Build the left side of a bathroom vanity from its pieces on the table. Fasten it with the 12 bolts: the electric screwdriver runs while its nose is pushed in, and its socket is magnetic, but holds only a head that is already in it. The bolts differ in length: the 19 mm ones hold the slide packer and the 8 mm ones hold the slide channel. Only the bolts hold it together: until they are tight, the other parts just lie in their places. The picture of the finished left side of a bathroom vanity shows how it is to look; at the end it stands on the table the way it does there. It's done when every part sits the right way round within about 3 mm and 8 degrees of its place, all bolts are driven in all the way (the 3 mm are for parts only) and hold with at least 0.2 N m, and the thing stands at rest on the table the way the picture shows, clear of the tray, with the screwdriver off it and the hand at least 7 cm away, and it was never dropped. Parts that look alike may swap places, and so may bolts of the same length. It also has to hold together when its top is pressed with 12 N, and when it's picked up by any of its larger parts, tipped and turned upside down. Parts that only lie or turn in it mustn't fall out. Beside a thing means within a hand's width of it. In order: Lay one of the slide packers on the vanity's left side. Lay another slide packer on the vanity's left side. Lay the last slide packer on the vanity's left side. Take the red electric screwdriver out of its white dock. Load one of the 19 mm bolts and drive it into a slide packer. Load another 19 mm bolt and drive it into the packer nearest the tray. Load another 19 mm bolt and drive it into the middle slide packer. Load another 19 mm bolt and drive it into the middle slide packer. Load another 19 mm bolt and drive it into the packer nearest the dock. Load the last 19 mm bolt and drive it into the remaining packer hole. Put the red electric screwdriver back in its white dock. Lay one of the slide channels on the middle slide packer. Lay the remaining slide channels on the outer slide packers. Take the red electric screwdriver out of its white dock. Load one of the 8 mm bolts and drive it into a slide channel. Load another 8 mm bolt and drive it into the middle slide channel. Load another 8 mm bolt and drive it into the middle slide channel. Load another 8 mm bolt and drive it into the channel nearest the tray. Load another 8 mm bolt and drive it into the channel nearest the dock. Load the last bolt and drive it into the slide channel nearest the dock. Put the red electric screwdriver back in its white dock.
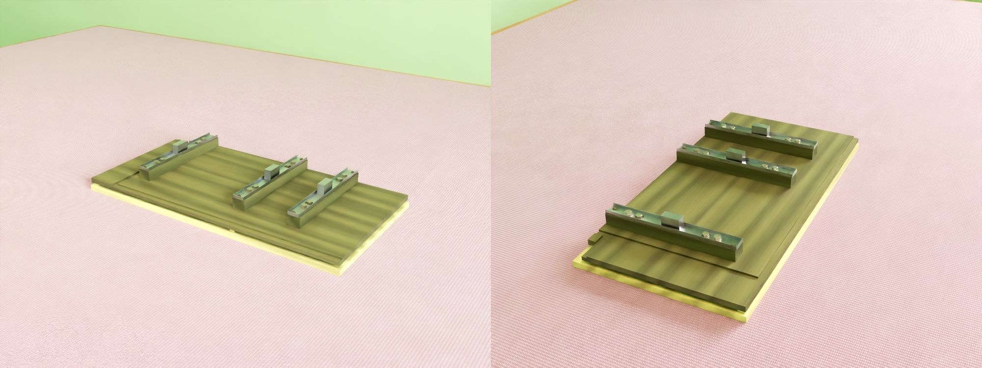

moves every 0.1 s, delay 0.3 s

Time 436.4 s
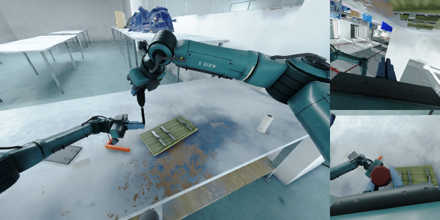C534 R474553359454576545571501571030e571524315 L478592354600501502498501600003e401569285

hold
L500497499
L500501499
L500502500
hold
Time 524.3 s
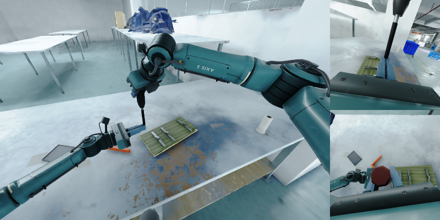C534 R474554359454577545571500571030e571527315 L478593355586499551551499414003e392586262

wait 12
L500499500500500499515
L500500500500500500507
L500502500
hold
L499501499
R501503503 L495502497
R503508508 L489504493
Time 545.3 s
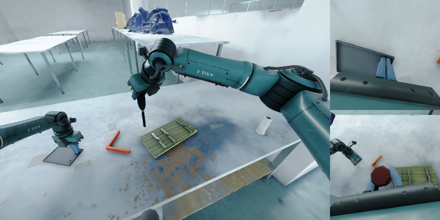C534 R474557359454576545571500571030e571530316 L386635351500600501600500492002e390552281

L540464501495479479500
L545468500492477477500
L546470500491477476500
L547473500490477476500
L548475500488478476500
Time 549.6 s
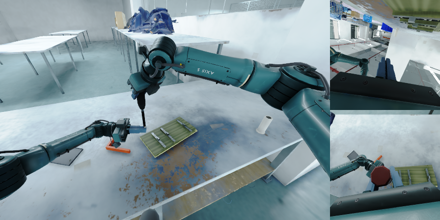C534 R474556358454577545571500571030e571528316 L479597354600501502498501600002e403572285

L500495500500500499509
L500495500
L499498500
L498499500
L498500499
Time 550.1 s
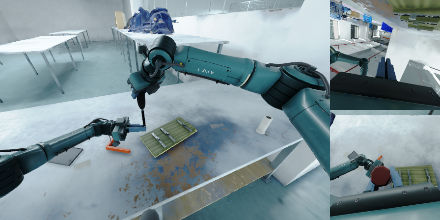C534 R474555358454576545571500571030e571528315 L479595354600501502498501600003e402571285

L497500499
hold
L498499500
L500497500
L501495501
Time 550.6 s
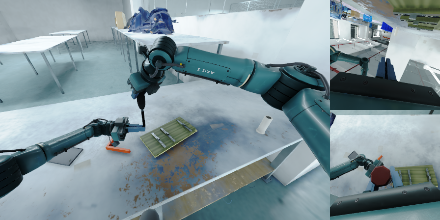C534 R474556358454576545570501571030e571528316 L478595354600501502498501600003e402571285

L501493500
L501494500
hold
hold
L500500500
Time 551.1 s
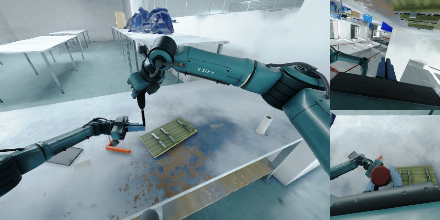C534 R474555358454576545571501571030e571528315 L478594354600501502498501600003e402570285

L500502499
hold
hold
hold
hold
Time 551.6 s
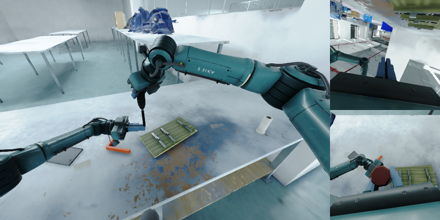C534 R474555358454576545571501571030e571528315 L478594354600501502498501600003e402570285

hold
L500499500
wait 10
L500500500501500499514
L500501500501500499507
L500502500500500500500
hold
R503500503 L495502500
R508503509 L487504499
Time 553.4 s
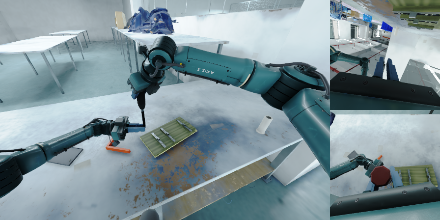C534 R474556358454577545571501571030e571528316 L478595354600501502498500600009e402571285

R516508518 L475508498504501503500
R524512527 L464512496511503508505
R530515533 L456515494519505515500
R534518536 L452518492526508520500
R534519536 L450518491530511523500
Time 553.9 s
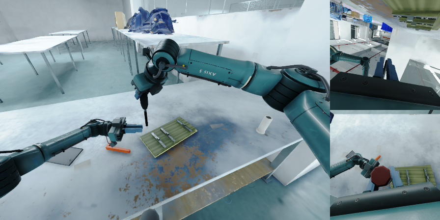C534 R478558362454577545570500571030e573530315 L473597353600502501499498600009e401571284

R534519536 L449518490530513524500
R535520536 L448518490529515525497e482477491
R534520536 L448518489528517524500
R534520537 L447518489526519524500
R533520537 L445518490525520525500
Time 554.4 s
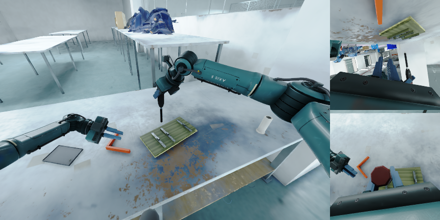C534 R494568381454577545570500571030e581538314 L448605349593538496521458588014e392562280

R531518535 L445516490523521525500
R530517532 L444516489520523525500
R525516526 L443516489517524526500
R517515519 L445515490514525526500
R509515512 L448515490511524525500
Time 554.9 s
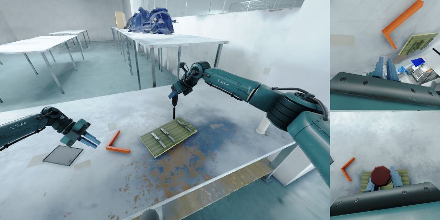C534 R511579400454577545570500571030e581544314 L420615344565576496568445548011e383554274

R503514505 L455513492508522522500e494490492
R501510501 L464514493506518518500
R500507499 L474516495504513513500
R500503500 L483518497502508508500
L493515499
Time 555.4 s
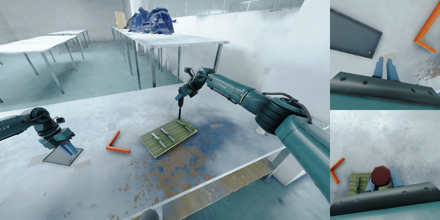C534 R519588409454577545571500571030e576548315 L393623338524597497597476501011e379548268

L499510500
hold
L501500500501500500500
hold
hold
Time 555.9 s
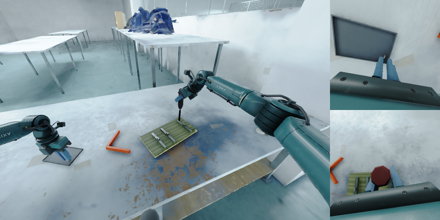C534 R519590409454577545571500571030e575549315 L385630337511599498599489487011e378549267

hold
hold
L500500500
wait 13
L500501500
R501500499 L500504500
R501501499 L500509499
R501502499 L499510499
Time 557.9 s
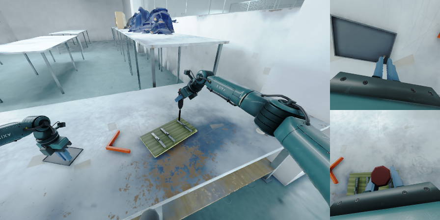C534 R519590409454577545571500571030e575549315 L386630337511599499599489487011e378549267

R500501499 L499508500
R500502499 L499504500
R499502499 L500501500500501500495
R499502500
R498501501
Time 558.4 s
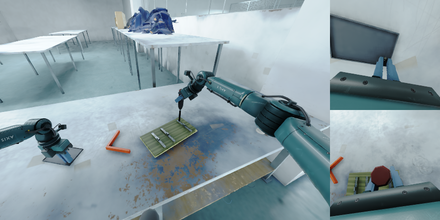C534 R520590409454577545571500571030e576550315 L385634337511599499599489487011e379551268

R499500500 L500498500
R500499498 L499495500
R501499499 L498495502
R502499500 L496498504
R501500501 L497502503
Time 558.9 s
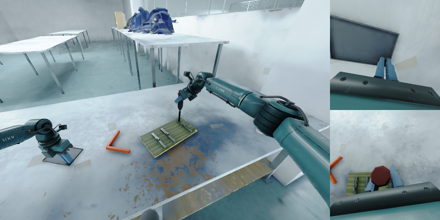C534 R519592409455577545571500571030e575550315 L385634337511599499598489486006e379551268

R499501500 L498505501
L499504501
L500502501500500500505
hold
hold
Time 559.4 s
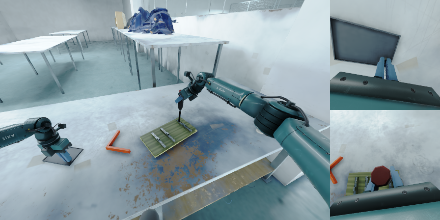C534 R519592409454577545571500571030e576550315 L384634338511599499598489486006e380551269

hold
hold
L499501498500500503500
L499501497501500507500
L499501496502500507500
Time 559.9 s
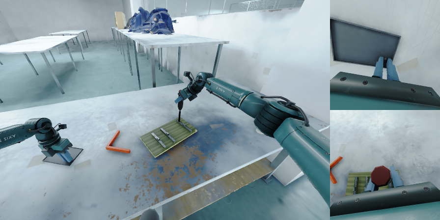C534 R519592409455577545571500571030e576550315 L384634338511599499598489486011e380552269

L500500497502500506500
hold
hold
hold
hold
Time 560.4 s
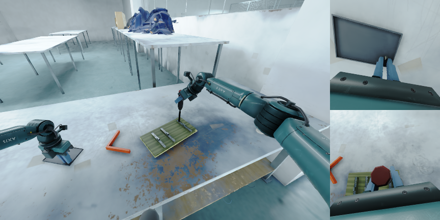C534 R519592409455577545571500571030e576550315 L384635337502600501599498486011e379550268

hold
hold
hold
hold
hold
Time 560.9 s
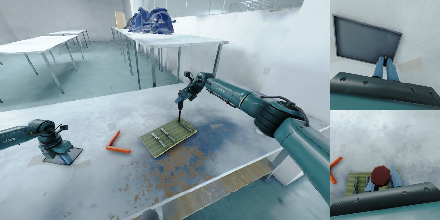C534 R519592409455577545571500571030e576550315 L384635337501600501599499486011e378550268

hold
hold
hold
hold
hold
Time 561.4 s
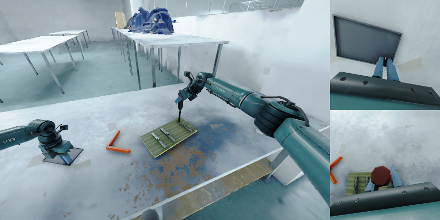C534 R519592409455577545571500571030e576550315 L384635337501600501599499486011e378550268

hold
hold
hold
hold
hold
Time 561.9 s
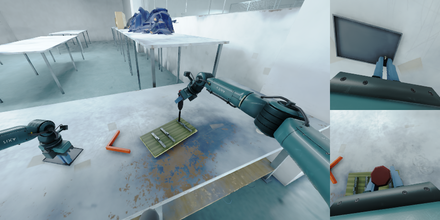C534 R519592409455577545571500571030e576550315 L384635337501600501599499486011e378550268

hold
hold
hold
hold
hold
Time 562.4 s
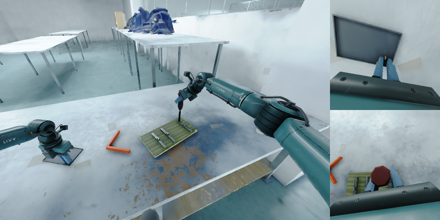C534 R519592409455577545571500571030e576550315 L384635337501600501599499486011e378550268

hold
hold
hold
hold
hold
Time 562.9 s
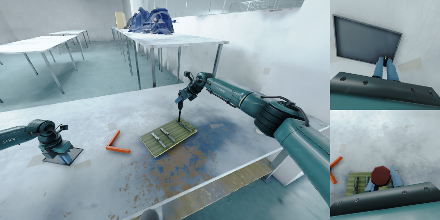C534 R519592409455577545571500571030e576550315 L384635337501600501599499486011e378550268

hold
hold
hold
hold
hold
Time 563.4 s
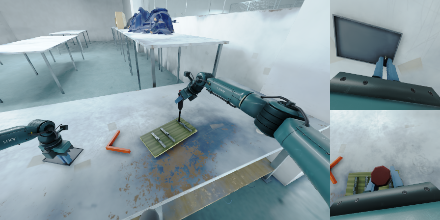C534 R519592409455577545571500571030e576550315 L384635337501600501599499486011e378550268

hold
hold
hold
hold
hold
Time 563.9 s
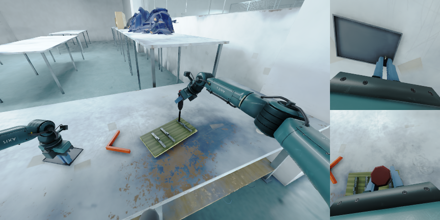C534 R519592409455577545571500571030e576550315 L384635337501600501599499486011e378550268

hold
hold
hold
hold
L500501500500500501503
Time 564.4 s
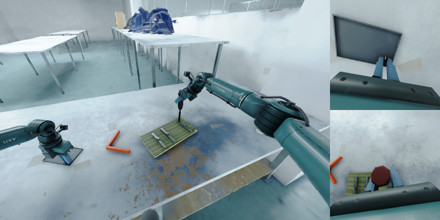C534 R519592409455577545571500571030e576550315 L384635337501600501599499486011e378550268

R500503500 L500502500
R499505500 L500503500500500500486
R500507500
R500508500
hold
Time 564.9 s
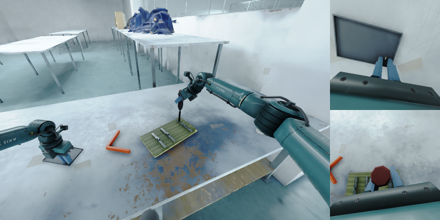C534 R519592409455577545571500571030e576550315 L384635337500600501599500486014e379550268

hold
hold
R499506501
hold
R499506500
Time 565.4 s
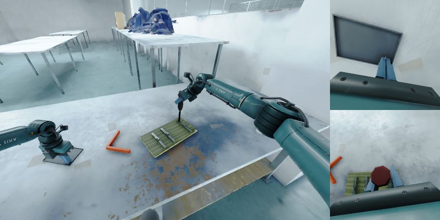C534 R519593409454576546571500571030e576551315 L384635337500600501599500486002e379550268

hold
hold
hold
hold
hold
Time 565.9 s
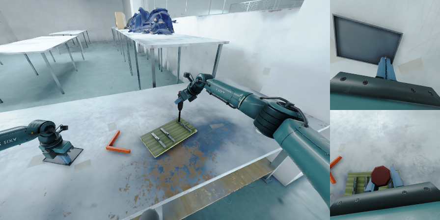C534 R519593409455576546571499571030e575551315 L384635337500600501599500486002e379550268

hold
hold
hold
hold
R500506500
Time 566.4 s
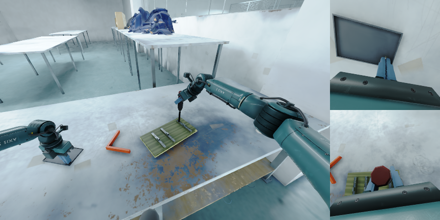C534 R519593409455576546571499571030e576551315 L384635337500600501599500486002e379550268

hold
hold
hold
hold
hold
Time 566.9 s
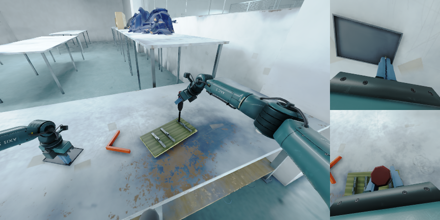C534 R519593409454576546571500571030e576551315 L384635337500600501599500486002e379550268

hold
R500506500
hold
hold
hold
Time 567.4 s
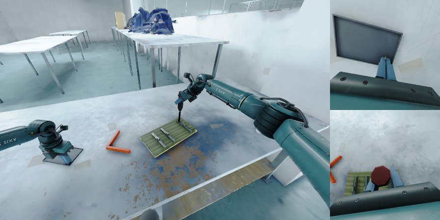C534 R519593409454576545570500571030e576551315 L384635337500600501599500486002e378550268

hold
hold
hold
hold
hold
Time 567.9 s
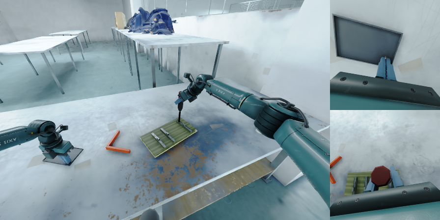C534 R519593409454576546571500571030e576551315 L384635337500600501599500486002e379550268

hold
hold
hold
hold
hold
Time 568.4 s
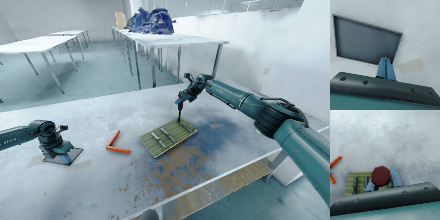C534 R519593409454576546571500571030e576551315 L384635337500600501599500486002e379550268

hold
hold
hold
R501503499500500501500 L500496500
R502499497502500502500 L501486500
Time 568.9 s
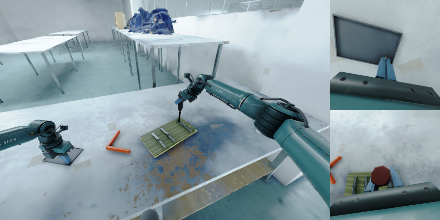C534 R519593409454576546571500571030e576551315 L384635337500600501599500486002e379550268

R507498492506500505500 L510474502502504496500
R512499486511500509500 L523467505504510491500
R515501482515500512500 L537471506507517486500
R515501480516500512500 L548479507509522482500
R514503479516500511500 L554487507512524479500e498503495
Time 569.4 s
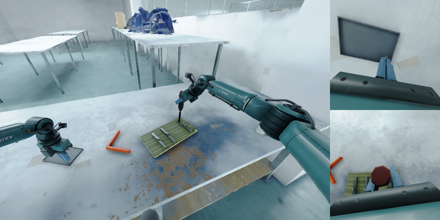C534 R521592407452573549571499571030e582552313 L385630337502600502599498484002e377548266

R515504479515500511500 L555489509514523477500
R512502483511499509500 L556489510515521477500
R508499490506500505500 L557490510516520477500
R504493495501500500500 L557489511518517477500
R503487496499500499500 L554489510520513477500
